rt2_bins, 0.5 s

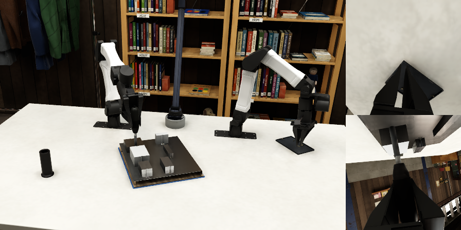R 359 -117 159, 77 47 -43, -52 85 0, 32. L 217 563 56, 13 6 -99, -51 -85 -11, 10. Camera 1689 208 791, -91 -12 -40, -14 99 2

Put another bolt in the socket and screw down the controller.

0 128 128 128 128 128 128 179 45 138 122 126 157 172 219
